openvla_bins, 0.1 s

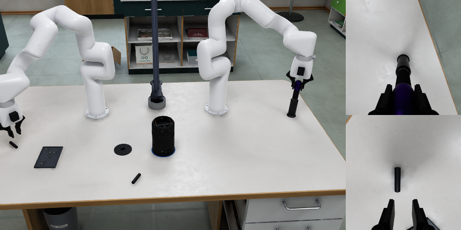R -746 75 1730, 0 84 55, 64 -42 64, 28. L 649 -157 1909, 0 83 56, 93 20 -30, 35. Camera 1119, 0 -83 -56

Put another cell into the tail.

125 129 128 128 128 128 80 128 128 128 128 128 128 0
